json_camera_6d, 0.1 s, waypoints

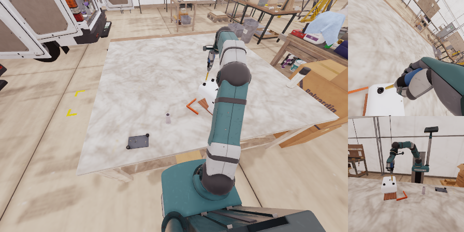R 255 -357 818, 3 66 75, 10 -75 65, 28, tips 16 27 124, 24 70 125, 6 69 125. Base. Camera 801, 0 -59 -80
{"arm": {"position": [0.255, -0.357, 0.818], "rotation": [-0.994, -0.054, 0.093, 0.102, -0.750, 0.654], "gripper": 0.028, "thumb": [0.016, 0.027, 0.124], "index": [0.024, 0.070, 0.125], "middle": [0.006, 0.069, 0.125]}, "base": [0.000, 0.000, 0.000]}

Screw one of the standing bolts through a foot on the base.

{"arm": {"position": [0.249, -0.348, 0.821], "rotation": [-0.996, -0.040, 0.085, 0.086, -0.751, 0.655], "gripper": 0.013, "thumb": [0.017, 0.054, 0.115], "index": [0.022, 0.057, 0.122], "middle": [0.006, 0.055, 0.120]}, "base": [0.000, 0.000, -0.001]}
